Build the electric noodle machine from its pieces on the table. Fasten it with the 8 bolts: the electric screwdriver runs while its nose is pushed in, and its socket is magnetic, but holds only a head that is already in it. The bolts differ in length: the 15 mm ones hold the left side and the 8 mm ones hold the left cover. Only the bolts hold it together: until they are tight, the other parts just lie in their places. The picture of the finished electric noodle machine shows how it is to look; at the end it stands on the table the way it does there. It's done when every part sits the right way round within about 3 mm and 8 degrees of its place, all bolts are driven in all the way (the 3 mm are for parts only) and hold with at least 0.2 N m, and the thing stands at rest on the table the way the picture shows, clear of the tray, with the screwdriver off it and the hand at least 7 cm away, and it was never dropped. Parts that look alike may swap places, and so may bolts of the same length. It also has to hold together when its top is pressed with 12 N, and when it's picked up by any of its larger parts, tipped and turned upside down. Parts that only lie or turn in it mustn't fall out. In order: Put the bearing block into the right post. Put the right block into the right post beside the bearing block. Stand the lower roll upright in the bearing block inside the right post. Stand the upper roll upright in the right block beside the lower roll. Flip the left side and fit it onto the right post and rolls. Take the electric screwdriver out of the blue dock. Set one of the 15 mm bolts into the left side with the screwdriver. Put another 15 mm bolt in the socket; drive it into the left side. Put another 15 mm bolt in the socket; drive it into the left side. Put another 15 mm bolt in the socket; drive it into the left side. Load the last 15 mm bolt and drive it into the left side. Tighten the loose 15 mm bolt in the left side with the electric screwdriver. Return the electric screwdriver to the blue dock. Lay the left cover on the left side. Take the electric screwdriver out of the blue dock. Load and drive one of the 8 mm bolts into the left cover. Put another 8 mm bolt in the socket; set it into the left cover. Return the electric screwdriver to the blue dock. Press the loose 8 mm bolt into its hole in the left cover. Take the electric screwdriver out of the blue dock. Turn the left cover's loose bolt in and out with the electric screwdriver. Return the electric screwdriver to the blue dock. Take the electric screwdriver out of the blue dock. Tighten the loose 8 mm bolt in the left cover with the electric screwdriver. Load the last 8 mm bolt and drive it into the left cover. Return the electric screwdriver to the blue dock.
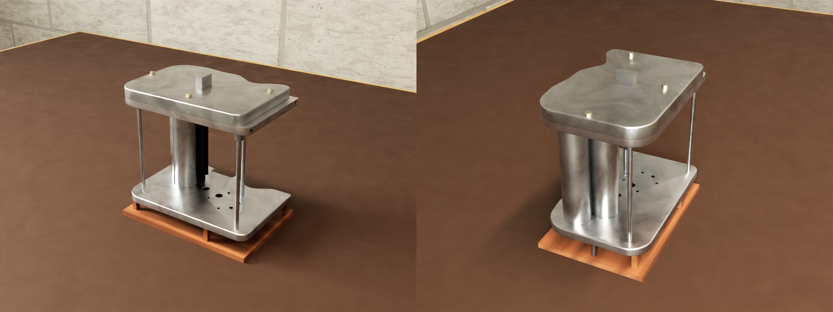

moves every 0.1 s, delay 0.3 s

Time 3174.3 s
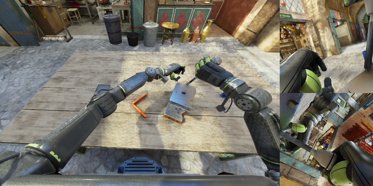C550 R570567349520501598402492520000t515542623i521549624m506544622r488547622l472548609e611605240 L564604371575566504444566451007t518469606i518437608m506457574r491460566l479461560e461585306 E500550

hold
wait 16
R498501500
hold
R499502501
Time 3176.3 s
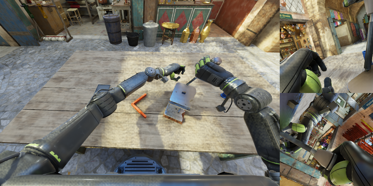C550 R570567349520501598402492520000t515542623i521549624m506544622r488547622l472548609e611605240 L564604371575566504444566451007t518469606i518437608m506457574r491460566l479461560e461585306 E500550

hold
hold
hold
hold
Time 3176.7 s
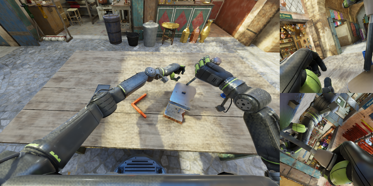C550 R570568349520501598402492520000t515542623i521549624m506544622r488547622l472548609e611605240 L564604371575566504444566451007t518469606i518437608m506457574r491460566l479461560e461585306 E500550

hold
hold
R499500499
R499499498
hold
R499500499
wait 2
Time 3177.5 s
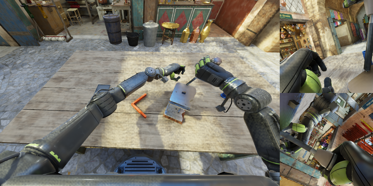C550 R570568349520501598402492520000t515542623i521549624m506544622r488547622l472548609e611605240 L564604371575566504444566451007t518469606i518437608m506457574r491460566l479461560e460585306 E500550

hold
hold
hold
hold
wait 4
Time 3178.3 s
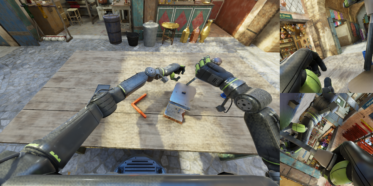C550 R570568349520501598402492520000t515542623i521549624m506544622r488547622l472548609e611605240 L564604371575566504444566451007t518469606i518437608m506457574r491460566l479461560e460585306 E500550

hold
hold
hold
hold
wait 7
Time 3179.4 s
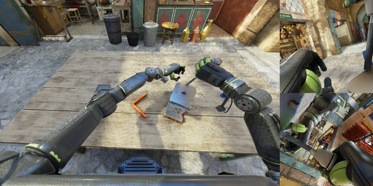C550 R570568349520501598402492520000t515542623i521549624m506544622r488547622l472548609e611605240 L564604371575566504444566451007t518469606i518437608m506457574r491460566l479461560e460585306 E500550

hold
hold
hold
hold
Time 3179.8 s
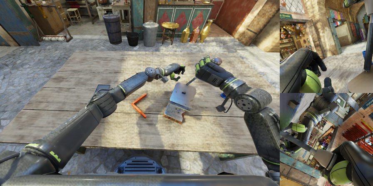C550 R570568349520501598402492520000t515542623i521549624m506544622r488547622l472548609e611605240 L564604371575566504444566451007t518469606i518437608m506457574r491460566l479461560e460585306 E500550

hold
hold
hold
hold
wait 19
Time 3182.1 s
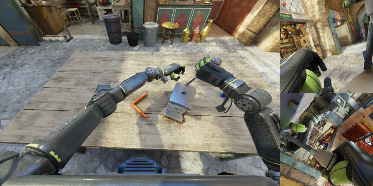C550 R570568349520501598402492520000t515542623i521549624m506544622r488547622l472548609e611605240 L564604371575566504444566451007t518469606i518437608m506457574r491460566l479461560e460585306 E500550

hold
hold
hold
hold
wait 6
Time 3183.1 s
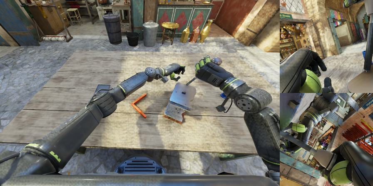C550 R570568349520501598402492520000t515542623i521549624m506544622r488547622l472548609e611605240 L564604371575566504444566451007t518469606i518437608m506457574r491460566l479461560e460585306 E500550

hold
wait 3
Rl499500500
hold
hold
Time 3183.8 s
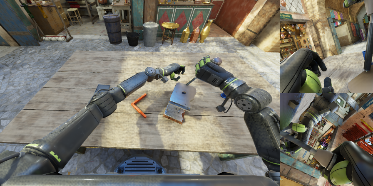C550 R570568349520501598402492520000t515542623i521549624m506544622r488547622l471548609e611605240 L564604371575566504444566451007t518469606i518437608m506457574r491460566l479461560e460585306 E500550

Rl501500500
hold
hold
hold
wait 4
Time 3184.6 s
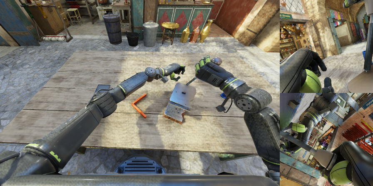C550 R570568349520501598402492520000t515542623i521549624m506544622r488547622l472548609e611605240 L564604371575566504444566451007t518469606i518437608m506457574r491460566l479461560e460585306 E500550

hold
hold
hold
Rt503525489l501500500
hold
hold
Rt503525488
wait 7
Rl499500500
hold
hold
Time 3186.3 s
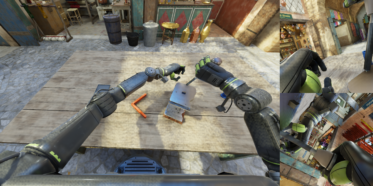C550 R570568349520501598402492520000t515542623i521549624m506544622r488547622l472548609e611605240 L564604371575566504444566451007t518469606i518437608m506457574r491460566l479461560e460585306 E500550

Rl501500500
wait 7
R499499499
hold
hold
R499499499500500500500
hold
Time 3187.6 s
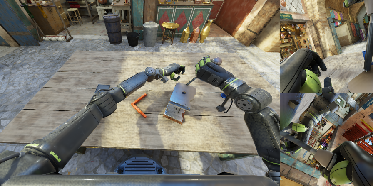C550 R570568349520501598402492520000t515542623i521549624m506544622r488547622l472548609e611605240 L564604371575566504444566451007t518469606i518437608m506457574r491460566l479461560e460585306 E500550

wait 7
R498499500500498499500
R496499499501493497500
R495499499501488496500
R495499499501486495500e527460494
R496500500501486495500e512481501
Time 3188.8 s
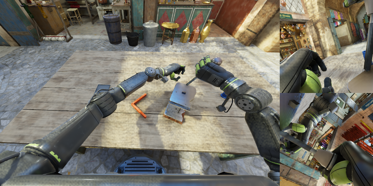C550 R570567349518500598402493518000t515542623i521549624m506544622r488547622l472548609e612604239 L564604371575566504444566451007t518469606i518437608m506457574r491460566l479461560e460585306 E500550

R494500501502482493500
R491499500503473490500
R488498498504466488500l501500500
R489498496505463488500
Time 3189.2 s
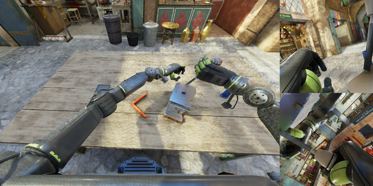C550 R568568349497498600400500497000t515542623i521549624m506544622r488547622l472548609e621591237 L564604371575566504444566451007t518469606i518437608m506457574r491460566l479461560e460585306 E500550

R491498496504470490500
R495498497503484494500
hold
hold
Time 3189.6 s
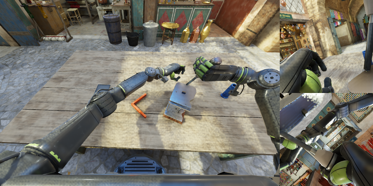C550 R562567348452496587413516453000t515542623i521549624m506544622r488547622l473548609e617595251 L564604371575566504444566451007t518469606i518437608m506457574r491460566l479461560e460585306 E500550

hold
hold
hold
hold
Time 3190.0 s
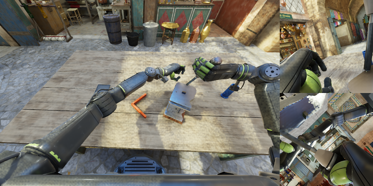C550 R561567347444497583418520446000t515542623i521549624m506544622r488547622l473548609e616594256 L564604371575566504444566451007t518469606i518437608m506457574r491460566l479461560e460585306 E500550

hold
hold
hold
hold
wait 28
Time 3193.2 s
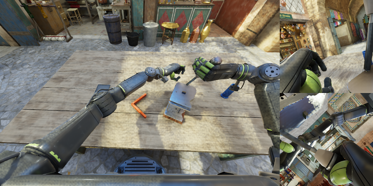C550 R561567347444497583418520446000t515542623i521549624m506544622r488547622l473548609e616594256 L564604371575566504444566451007t518469606i518437608m506457574r491460566l479461560e460585306 E500550

hold
hold
hold
hold
hold
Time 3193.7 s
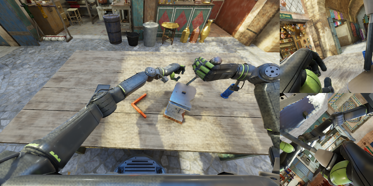C550 R561567347444497583418520446000t515542623i521549624m506544622r488547622l473548609e616594256 L564604371575566504444566451007t518469606i518437608m506457574r491460566l479461560e460585306 E500550

hold
hold
hold
hold
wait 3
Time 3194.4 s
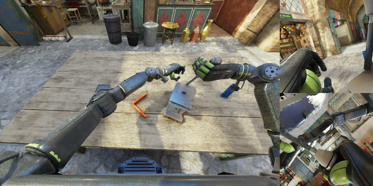C550 R561567347444497583418520446000t515542623i521549624m506544622r488547622l473548609e616594256 L564604371575566504444566451007t518469606i518437608m506457574r491460566l479461560e460585306 E500550

hold
hold
hold
hold
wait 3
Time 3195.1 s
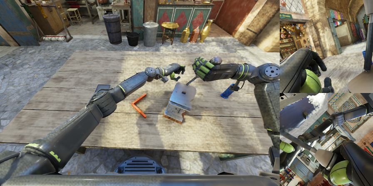C550 R561567347444497583418520446000t515542623i521549624m506544622r488547622l473548609e616594256 L564604371575566504444566451007t518469606i518437608m506457574r491460566l479461560e460585306 E500550

hold
hold
hold
hold
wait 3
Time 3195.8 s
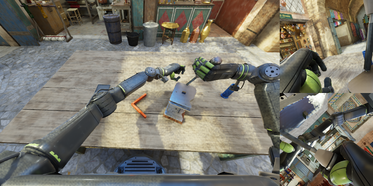C550 R561567347444497583418520446000t515542623i521549624m506544622r488547622l473548609e616594256 L564604371575566504444566451007t518469606i518437608m506457574r491460566l479461560e460585306 E500550

hold
hold
hold
hold
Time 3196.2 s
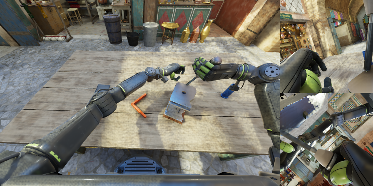C550 R561567347444497583418520446000t515542623i521549624m506544622r488547622l473548609e616594256 L564604371575566504444566451007t518469606i518437608m506457574r491460566l479461560e460585306 E500550

hold
hold
hold
hold
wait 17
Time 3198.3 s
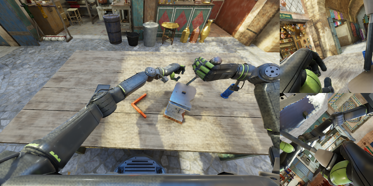C550 R561567347444497583418520446000t515542623i521549624m506544622r488547622l473548609e616594256 L564604371575566504444566451007t518469606i518437608m506457574r491460566l479461560e460585306 E500550

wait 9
Lt500502503i500498505m500500503
Lt500511512i498486514m500499516
Lt500524517i502471517m499481539
Lt499535513i503464510m499449546
Lt498529506i506476503m501445534
